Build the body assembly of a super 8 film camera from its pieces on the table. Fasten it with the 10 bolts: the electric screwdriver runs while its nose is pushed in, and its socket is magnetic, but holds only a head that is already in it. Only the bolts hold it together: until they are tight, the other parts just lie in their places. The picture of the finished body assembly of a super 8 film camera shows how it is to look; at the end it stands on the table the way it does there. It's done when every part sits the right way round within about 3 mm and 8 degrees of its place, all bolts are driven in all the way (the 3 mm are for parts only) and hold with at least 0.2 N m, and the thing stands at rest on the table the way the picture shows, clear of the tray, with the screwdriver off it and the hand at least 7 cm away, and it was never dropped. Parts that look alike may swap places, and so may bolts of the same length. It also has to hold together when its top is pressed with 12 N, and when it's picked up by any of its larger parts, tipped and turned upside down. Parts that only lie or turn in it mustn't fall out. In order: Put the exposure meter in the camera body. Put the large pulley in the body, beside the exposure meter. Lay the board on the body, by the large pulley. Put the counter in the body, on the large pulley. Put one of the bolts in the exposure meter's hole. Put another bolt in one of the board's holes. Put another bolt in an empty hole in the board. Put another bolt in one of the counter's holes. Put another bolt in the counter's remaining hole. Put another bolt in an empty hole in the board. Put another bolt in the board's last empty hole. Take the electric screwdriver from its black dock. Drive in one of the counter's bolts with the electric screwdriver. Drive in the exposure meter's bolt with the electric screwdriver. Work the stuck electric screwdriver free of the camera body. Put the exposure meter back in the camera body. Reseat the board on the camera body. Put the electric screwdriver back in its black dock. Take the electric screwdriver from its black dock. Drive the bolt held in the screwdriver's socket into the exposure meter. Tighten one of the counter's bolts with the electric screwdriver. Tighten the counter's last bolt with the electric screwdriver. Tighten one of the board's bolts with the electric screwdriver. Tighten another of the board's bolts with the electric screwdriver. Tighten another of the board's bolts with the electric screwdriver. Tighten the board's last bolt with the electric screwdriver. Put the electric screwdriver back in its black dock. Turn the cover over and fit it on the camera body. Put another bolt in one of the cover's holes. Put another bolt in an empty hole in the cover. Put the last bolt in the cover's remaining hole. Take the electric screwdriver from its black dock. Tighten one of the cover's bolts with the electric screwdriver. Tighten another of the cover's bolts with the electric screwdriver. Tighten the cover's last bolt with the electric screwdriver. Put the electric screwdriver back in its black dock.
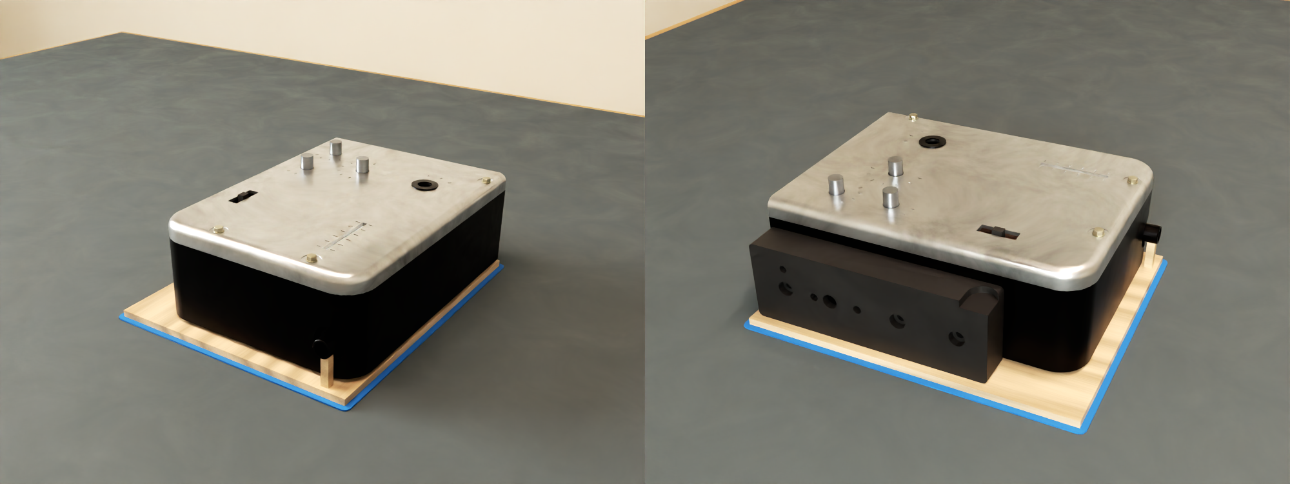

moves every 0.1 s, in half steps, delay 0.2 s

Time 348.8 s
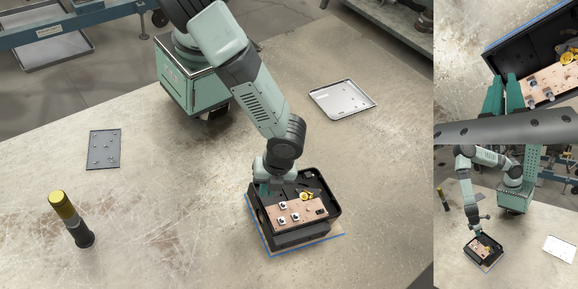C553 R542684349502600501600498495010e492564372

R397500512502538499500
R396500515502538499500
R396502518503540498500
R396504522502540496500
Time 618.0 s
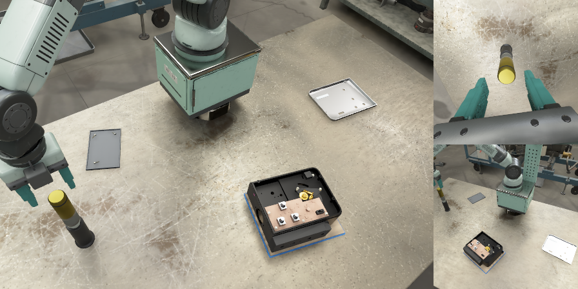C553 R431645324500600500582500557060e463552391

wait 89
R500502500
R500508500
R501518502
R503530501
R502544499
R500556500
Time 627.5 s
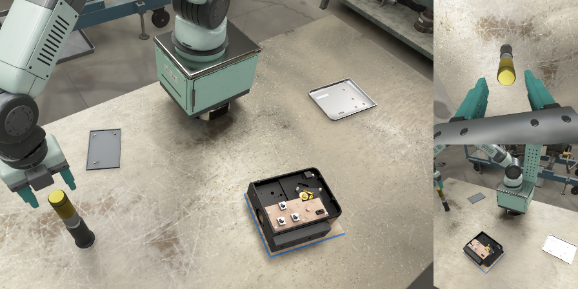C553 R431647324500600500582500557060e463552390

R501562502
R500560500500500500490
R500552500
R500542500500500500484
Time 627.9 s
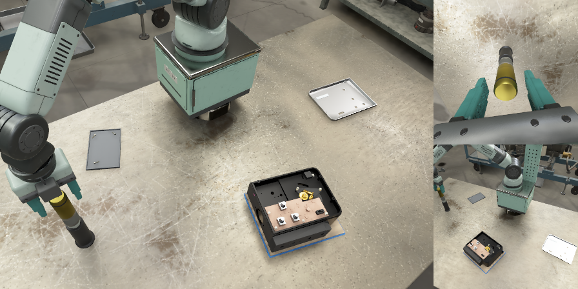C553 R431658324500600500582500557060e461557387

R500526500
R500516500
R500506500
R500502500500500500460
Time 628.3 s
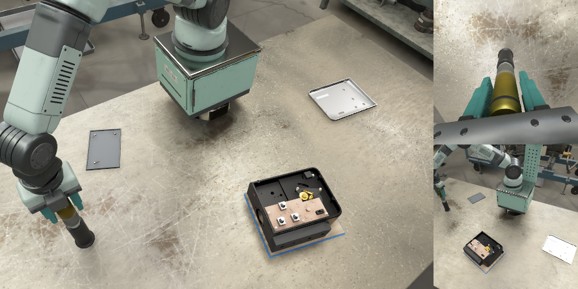C553 R431668324500600500582500557044e460561384

R500500500500500500460
R502500499500500500490
R502500499500500500490
R502500499500500500490
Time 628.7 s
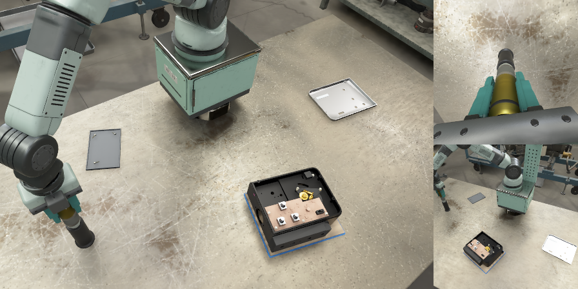C553 R431668324500600500582500557033e460562384

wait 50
R500500500
R500494500
R501482502
R501460502
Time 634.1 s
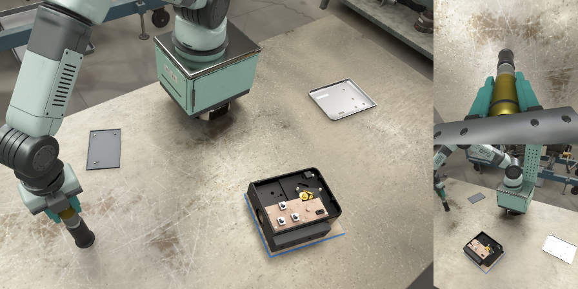C553 R431668324499600500582501557033e460562384

R498436501
R497424499
R502422499
R512424497
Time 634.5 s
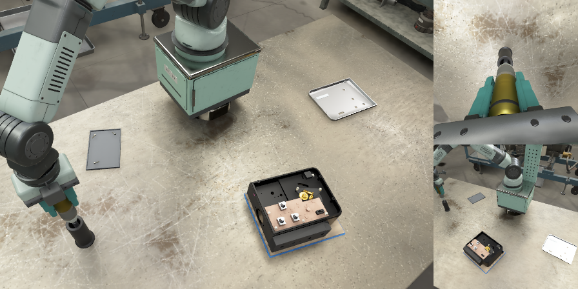C553 R431659324500600500582500557033e461558386

R530432495500498500500
R557450493500496500500
R587470493
R597490494501496497500
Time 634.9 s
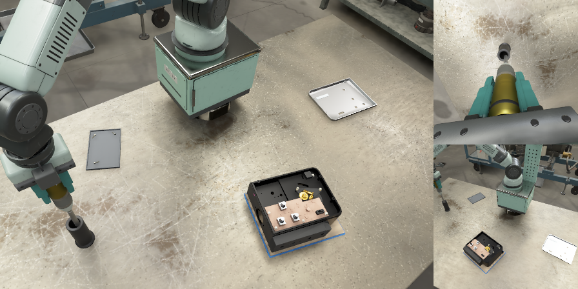C553 R435644324498600500582502558033e465551391

R606502493499494498500
R608506496500494500500
R610504500500496500500
R610504502500496500500
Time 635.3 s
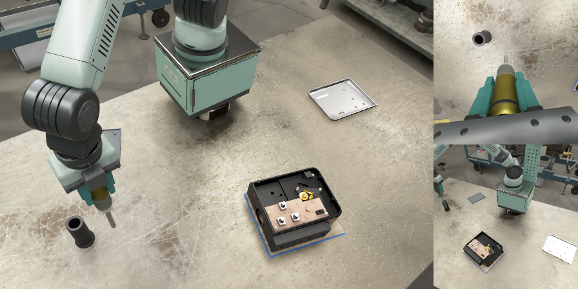C553 R457642322500600499579500561033e475545392

R609502505500494500500
R607502506502494499500
R610502510502496499500
R606502512500496500500
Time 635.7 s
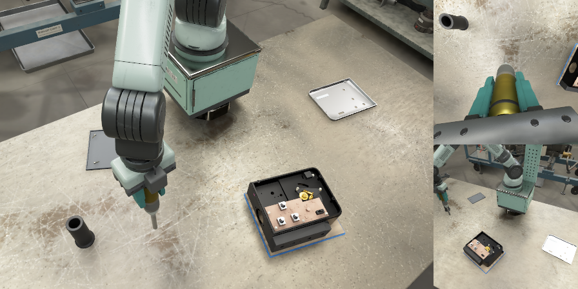C553 R484644323500600500577500564033e488542392

R610502514499494498500
R609502517499494498500
R604500520500496500500
R605500522500496500500
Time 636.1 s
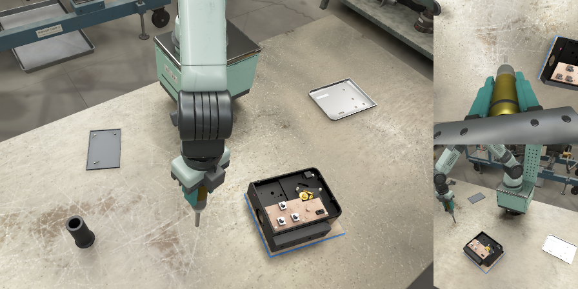C553 R504644326500600500575500567033e495540393

R604500523500494500500
R605498525500494500500
R604496527500496500500
R601498529499496498500
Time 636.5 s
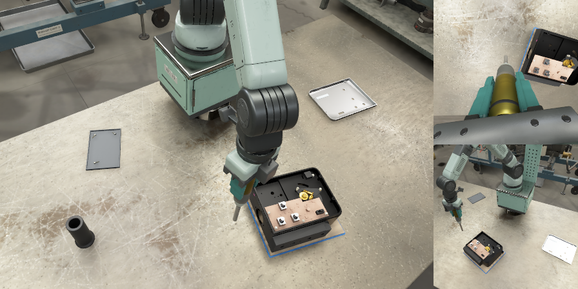C553 R527645331500600499572500569033e505540394

R602498531499494498500
R599496535502494499500
R601496538502496499500
R595496540500496500500
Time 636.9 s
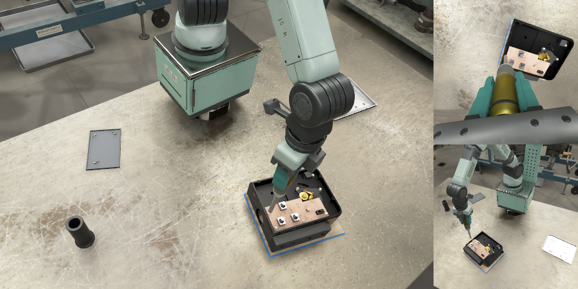C553 R549645337500600499570500572033e515540396

R594496541500494500500
R594496541499494498500
R591496545499496498500
R579496540500496500500
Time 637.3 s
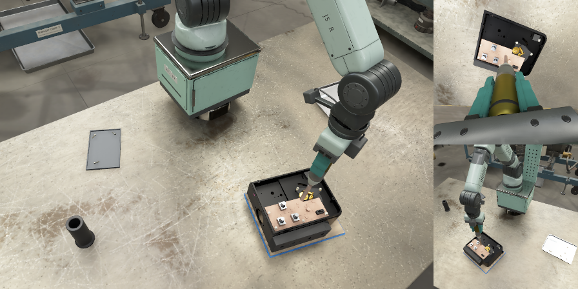C553 R573644347501600499567500575033e527541399

R567496536500496500500
R543500523
R523504514
R509512504
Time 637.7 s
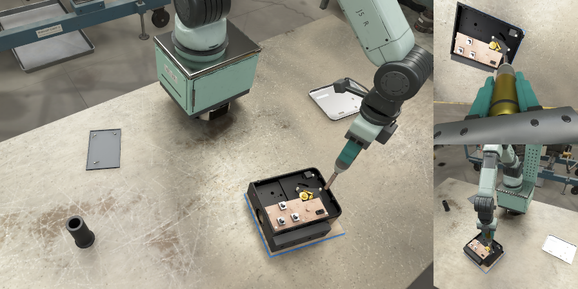C553 R587644354501600499565500576033e533543401

R503516501
R499512498
R499506498
hold
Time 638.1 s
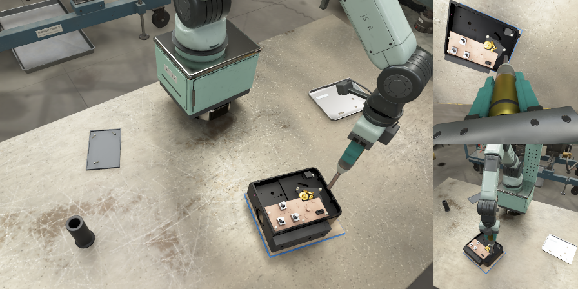C553 R588647355501600499565500576033e536544401

hold
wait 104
R500494500
R500490500
R500478500
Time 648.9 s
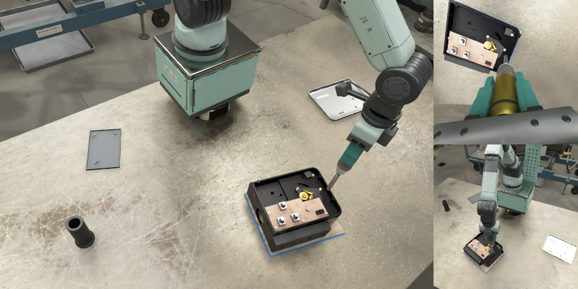C553 R588648355501600499565500576033e536545400

R500462500
R498450501
R489450505500498496500
R477460509498498489500
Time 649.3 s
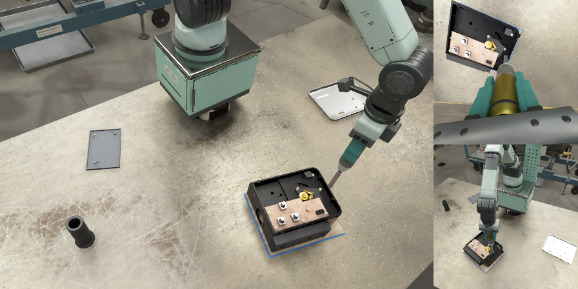C553 R588643355501600499565500576033e535543402

R465480515498500482500
R462494514498502482500
R473504510498500489500
R487516506499500494500
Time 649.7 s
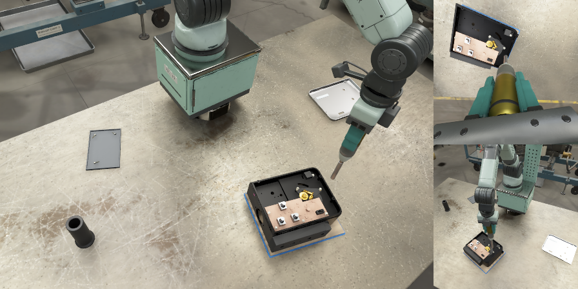C553 R584635357509600498564496577033e527536407

R495530503
R498540501
R500544500
R500544500
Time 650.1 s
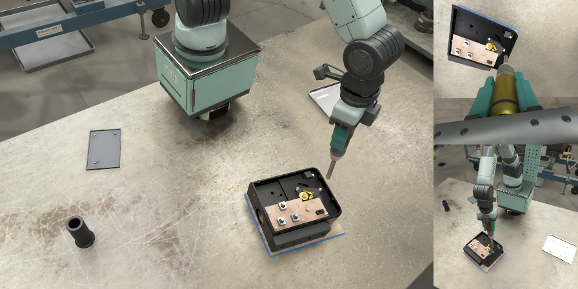C553 R580639359515599497564493576033e523535407

R500538500
R500528500
R500516500
R500506500
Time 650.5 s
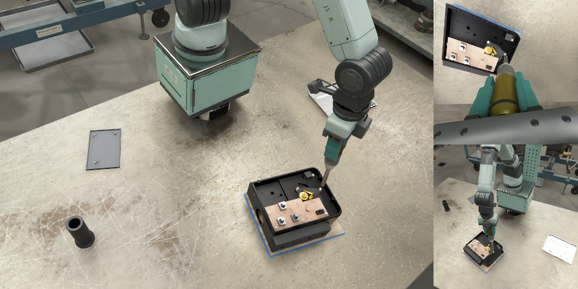C553 R580650359515599497564493576033e526539403

hold
hold
hold
hold
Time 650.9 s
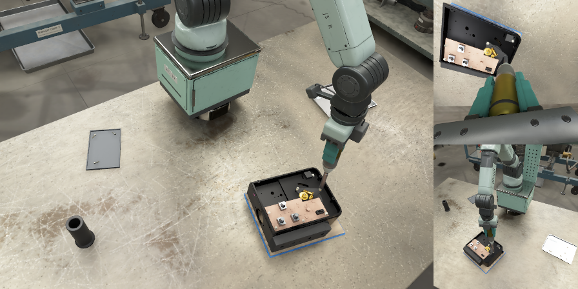C553 R580651359515599497564493576033e527539402

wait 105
R499500498
R499502498
hold
hold
hold
hold
hold
hold
hold
hold
hold
hold
hold
hold
hold
hold
R500500500
R500502500
R500504500
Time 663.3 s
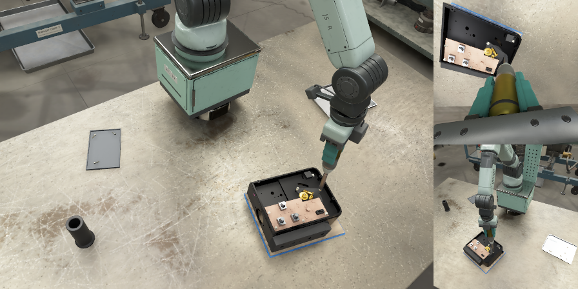C553 R580652358515599497564493576033e527539402

R500504500
R500506500
R500508500
hold
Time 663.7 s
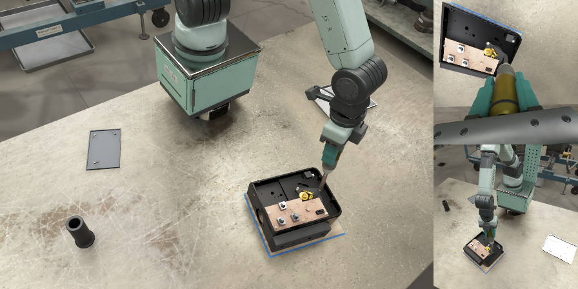C553 R580652358515599497564493576033e527540401

hold
R503502501501500502500
R507502500501500506500
R509500499501500506500
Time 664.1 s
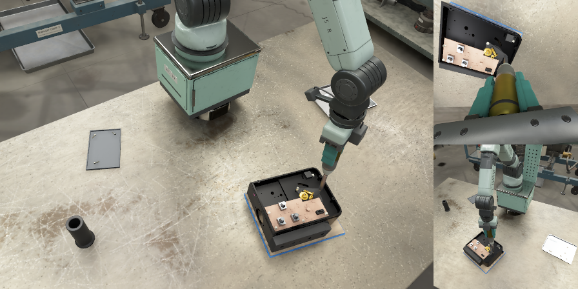C553 R580653358515599497564493576033e527540401

R509500499501500506500
R509500499501500506500
R509500499501500506500
R511498498501500506500
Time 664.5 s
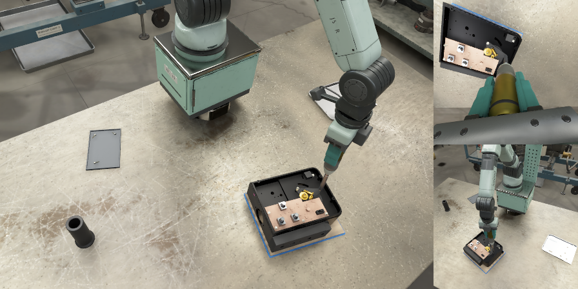C553 R582653358510599498565495576033e531542401

R511498498501500506500
R511498498501500506500
R511496498501500506500
R511496498501500506500
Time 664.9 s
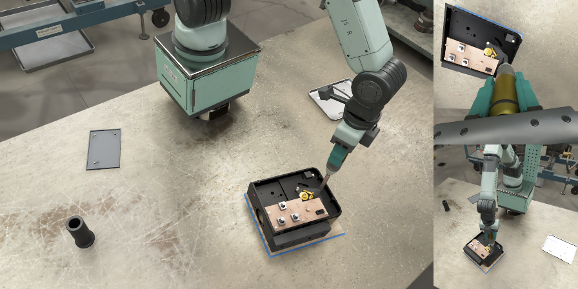C553 R584653358505600499565497576033e533543401

R509496499500500504500
R504500500
R501504502
R500508500
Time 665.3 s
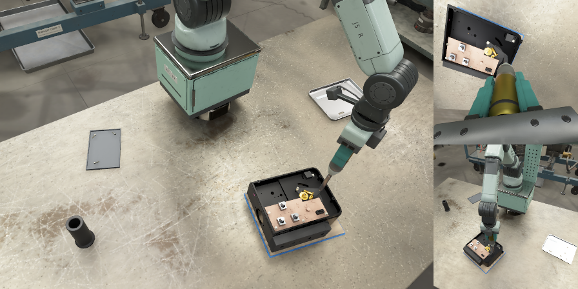C553 R586652357500600500565500576033e537545401

R500510500
hold
R499506503
hold
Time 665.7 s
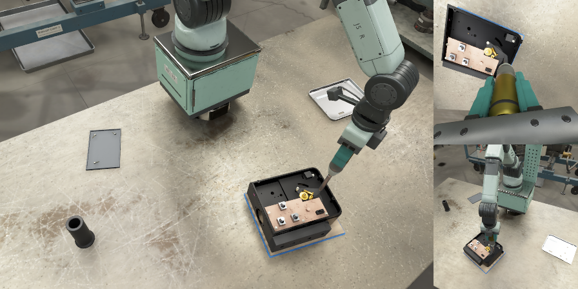C553 R586653357500600500565500576033e537545401

hold
hold
hold
hold
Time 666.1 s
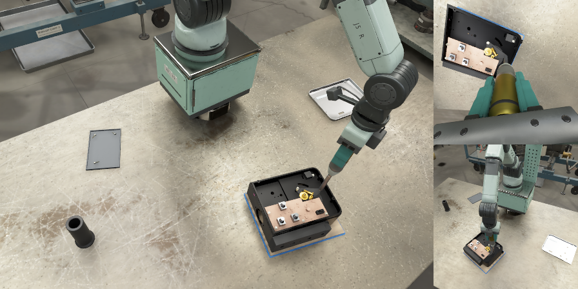C553 R586653357500600499565500576033e537545401

R500508500
hold
hold
R498506501500500500500
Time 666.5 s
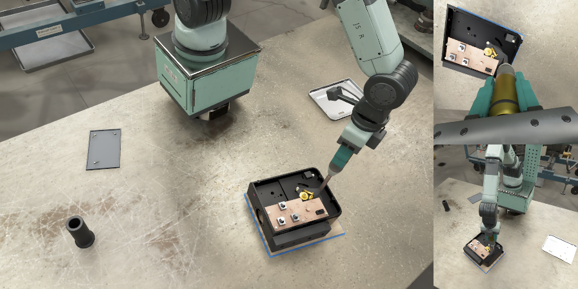C553 R586653357500600500565500576033e537545400

hold
hold
hold
hold
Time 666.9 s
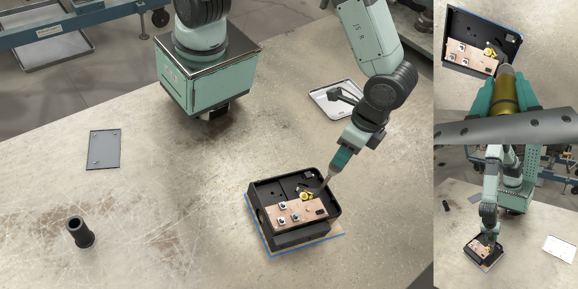C553 R586653357500600500565500576033e537545400

hold
hold
hold
hold
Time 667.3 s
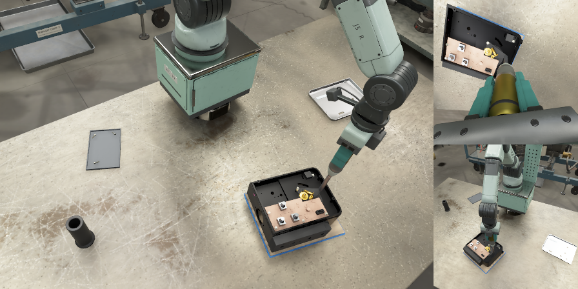C553 R586653357500600500565500576033e537545400

hold
Re516502511
hold
hold
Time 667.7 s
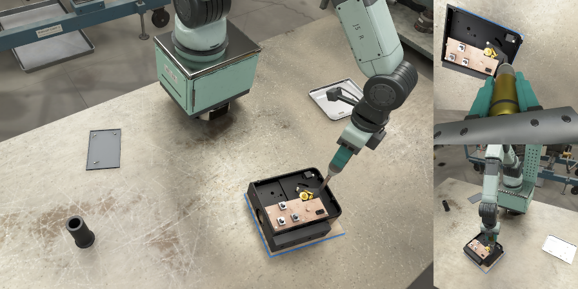C553 R586653357500600500565500576033e537545400

hold
hold
hold
hold
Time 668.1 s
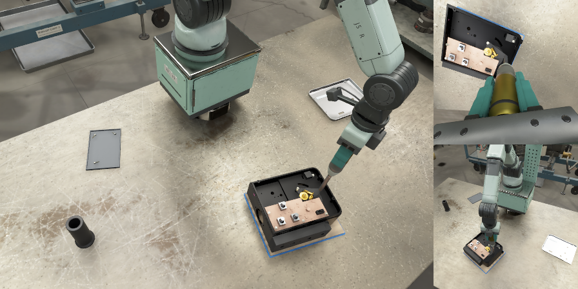C553 R586653357500600500565500576033e539545402

hold
hold
hold
hold
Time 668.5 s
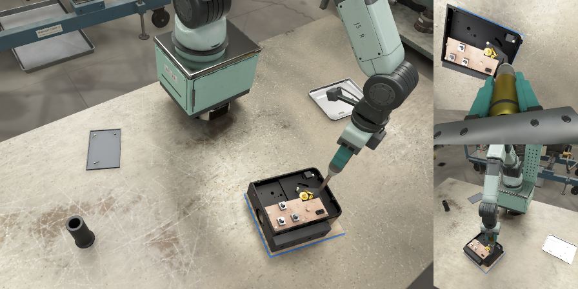C553 R586653357500600500565500576033e539545402

hold
hold
hold
hold
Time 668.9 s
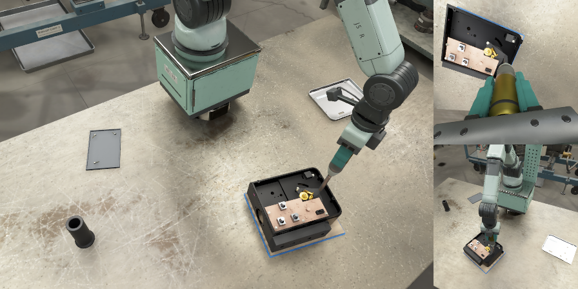C553 R586653357500600500565500576033e539545402

hold
hold
hold
hold
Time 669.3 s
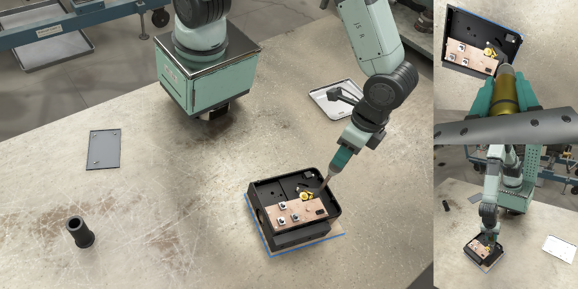C553 R586653357500600500565500576033e539545402

hold
hold
hold
hold
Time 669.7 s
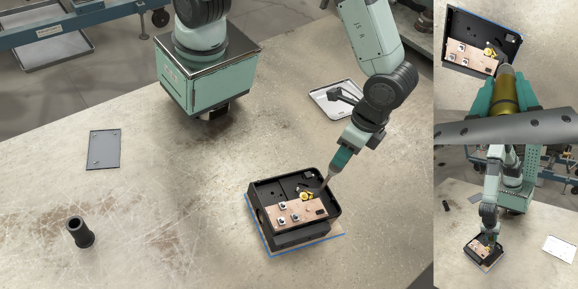C553 R586653357500600500565500576033e539545402

hold
hold
hold
hold
